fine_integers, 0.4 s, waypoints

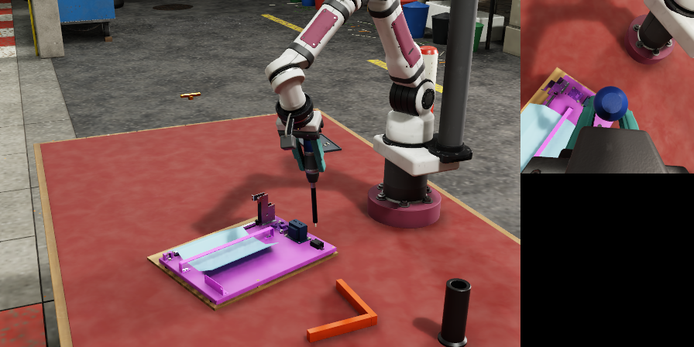R 276 78 953, -36 -30 -88, -74 67 7, 29. Camera 795 1218 1456, -31 -87 -38, -94 34 -2
27607,7808,95283,10941,-24242,1780,2939

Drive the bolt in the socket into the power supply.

28308,9330,93520,11015,-24450,2818,0
